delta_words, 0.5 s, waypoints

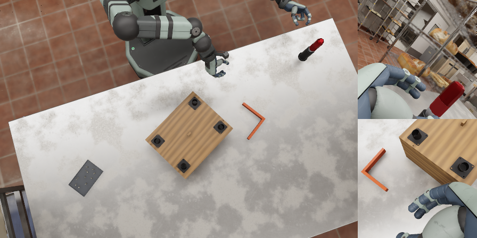R 187 1159 393, 76 62 21, -34 64 -69, 30, tips 12 18 104, 20 61 105, 6 61 105, -8 34 55. L 567 1259 645, 15 0 -99, -99 -1 -15, 36, tips 13 -15 104, 20 -64 106, 6 -63 105, -9 -33 56. Base. Camera 1418, 0 99 15, 100 0 0

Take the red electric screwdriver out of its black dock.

R right 0 open 1t500500500i500500500m500500500r500500500 L right 0 tipaway 0 open 44t500525499i498476499m497473500r498450548 B500500500
